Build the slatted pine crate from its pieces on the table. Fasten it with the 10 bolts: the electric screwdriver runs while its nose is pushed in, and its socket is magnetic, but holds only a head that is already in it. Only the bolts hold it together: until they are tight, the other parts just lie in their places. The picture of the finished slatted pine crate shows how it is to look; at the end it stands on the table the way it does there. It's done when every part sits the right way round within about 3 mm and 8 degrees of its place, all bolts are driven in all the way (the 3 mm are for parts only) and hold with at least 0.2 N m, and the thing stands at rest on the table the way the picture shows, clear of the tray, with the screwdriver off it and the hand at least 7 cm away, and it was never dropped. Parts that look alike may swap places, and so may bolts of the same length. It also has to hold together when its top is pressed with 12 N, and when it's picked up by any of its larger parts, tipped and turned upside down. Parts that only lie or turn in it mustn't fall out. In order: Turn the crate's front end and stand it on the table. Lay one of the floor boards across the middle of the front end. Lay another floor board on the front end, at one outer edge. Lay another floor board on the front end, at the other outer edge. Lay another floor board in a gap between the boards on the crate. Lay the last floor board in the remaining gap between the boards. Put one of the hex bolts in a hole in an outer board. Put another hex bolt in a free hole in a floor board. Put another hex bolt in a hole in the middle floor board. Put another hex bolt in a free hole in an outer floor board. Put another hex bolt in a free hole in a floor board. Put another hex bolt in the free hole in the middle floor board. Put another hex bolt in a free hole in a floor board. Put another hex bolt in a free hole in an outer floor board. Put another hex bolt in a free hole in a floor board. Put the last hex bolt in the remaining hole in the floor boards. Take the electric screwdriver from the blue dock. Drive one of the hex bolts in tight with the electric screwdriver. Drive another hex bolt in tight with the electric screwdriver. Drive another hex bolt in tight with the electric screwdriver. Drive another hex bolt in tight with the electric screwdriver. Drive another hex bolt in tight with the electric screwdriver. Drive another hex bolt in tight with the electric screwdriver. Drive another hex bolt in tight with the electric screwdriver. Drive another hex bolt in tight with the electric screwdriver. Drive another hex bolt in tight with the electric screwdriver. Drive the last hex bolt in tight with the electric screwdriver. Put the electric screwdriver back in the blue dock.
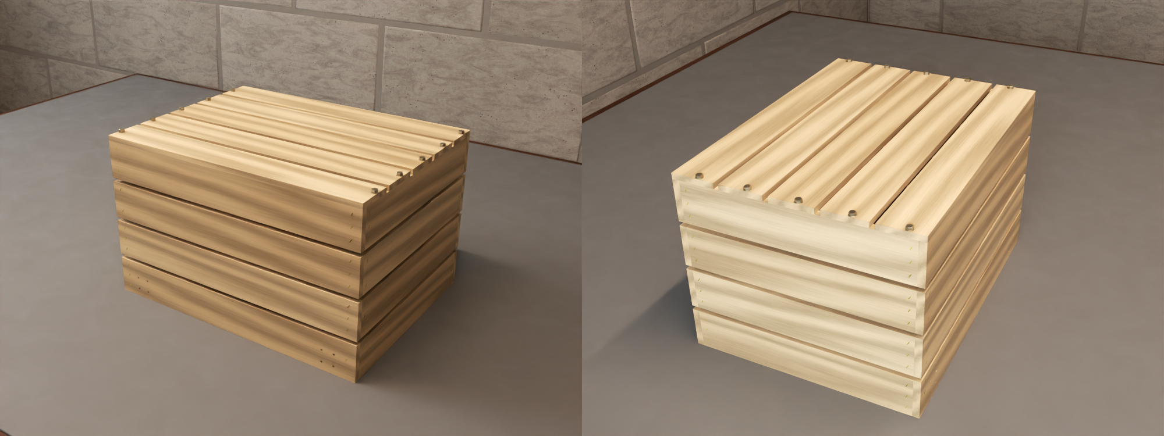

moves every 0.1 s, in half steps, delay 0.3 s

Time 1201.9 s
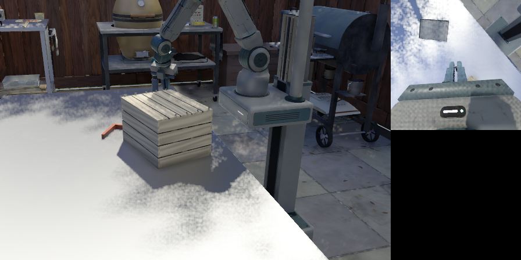C522 R468622679505591542596508472006e521503668

R508446408524474495500
R507454407525472496500
R506462405526472498500
R505468401524472499500
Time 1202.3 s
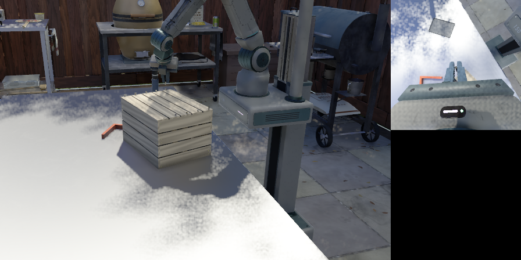C522 R469608661500583556600505493006e526501660

R505474398524472502500
R505482398524472502500
R502490398524472505500
R501498396523472507500
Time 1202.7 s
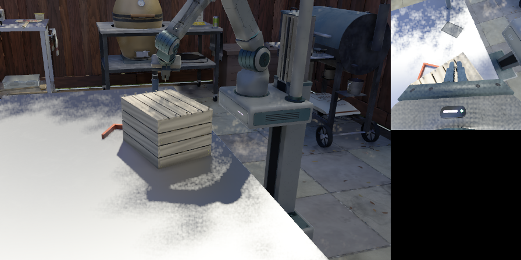C522 R470600640488571569599502515006e528505650

R503504395522472509500
R503508395522472509500
R503510395520472510500
R503512395521472511500
